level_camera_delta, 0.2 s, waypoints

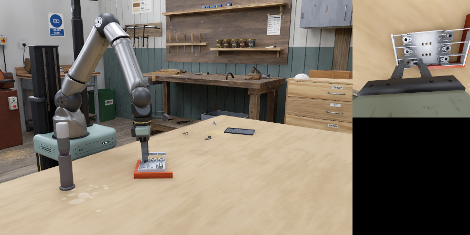R -119 398 1138, 5 100 1, 2 1 -100, 39. Base. Camera 430, 0 22 98, 100 0 0

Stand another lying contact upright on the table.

R497472489500501501497
